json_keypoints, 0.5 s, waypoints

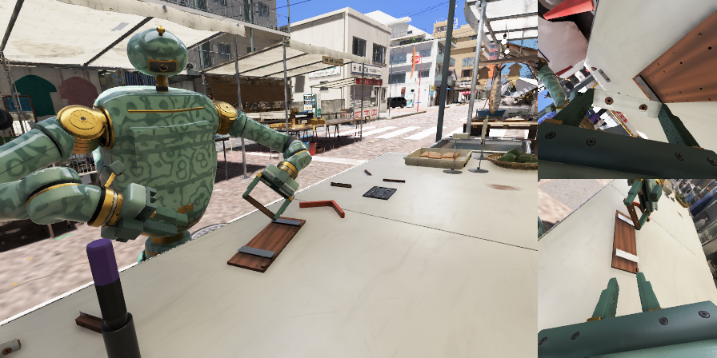R 471 -208 151, 11 85 -52, 67 33 66, 29. L 455 63 106, -1 -86 -52, 72 35 -60, 96. Base. Camera 968 -470 374, -65 72 -25, 75 66 -5
{"right": {"points": [458.2, -309.5, 213.8, 454.5, -216.0, 134.8, 487.4, -200.2, 167.1]}, "left": {"points": [456.6, 165.8, 168.1, 496.7, 83.3, 71.4, 413.7, 42.6, 140.9]}, "base": [0.0, 0.0, 0.000]}

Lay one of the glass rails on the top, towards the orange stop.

{"right": {"points": [467.1, -370.4, 241.3, 476.2, -333.8, 124.8, 500.1, -298.2, 148.1]}, "left": {"points": [462.2, 154.1, 175.9, 507.1, 122.5, 56.9, 414.4, 77.8, 80.6]}}
